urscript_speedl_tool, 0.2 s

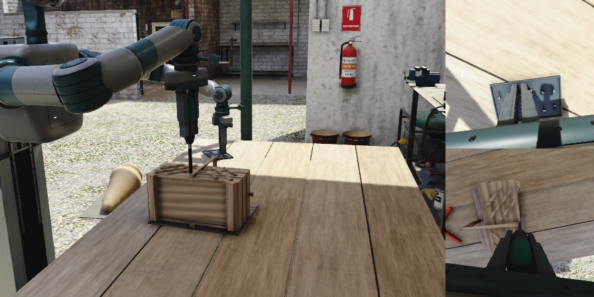R -97 281 1210, 0 100 0, -55 0 -83, 32. L -9 554 1986, -1 100 0, 37 1 -93, 7. Base. Camera 1329, 0 26 96, 100 2 0

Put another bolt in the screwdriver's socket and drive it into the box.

speedl(in_tool([0.002, 0.001, 0.006, 0.00, 0.00, 0.00]), a=5) # right
rq_move(210) # right
speedl(in_tool([0.000, 0.000, 0.000, 0.00, 0.00, 0.00]), a=5) # left
rq_move(238) # left
set_base([0.000, 0.000, 0.00])
